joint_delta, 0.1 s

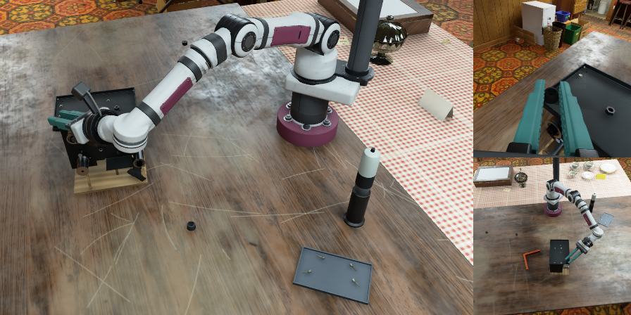R joints 20 66 50 -104 90 -94, 471 -415 216, -20 -93 -30, -98 21 0, 17. Camera 1024 250 795, -68 -31 -66, -42 91 1

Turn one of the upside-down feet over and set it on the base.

R500505498500499504494
